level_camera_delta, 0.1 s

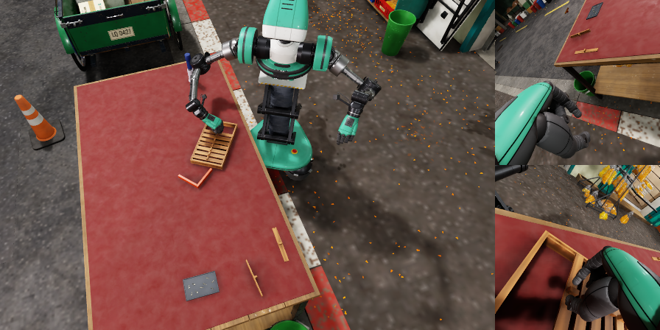R -196 1533 1284, 7 100 -3, 95 -8 -31, 9, tips 15 29 124, 15 62 125, 6 44 72, -10 40 66, -21 39 59. L 420 1318 1041, -1 100 0, 46 0 89, 14, tips 15 -26 124, 15 -67 126, 6 -43 75, -10 -40 66, -21 -39 59. Base. Camera 1579, -1 83 56, 100 2 0

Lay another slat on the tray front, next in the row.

R499500500500500500504t499496501i500500500m500500501r500500500l500500499 L500500500t500500500i500500499m500500500r500500499l500500500 B500500500
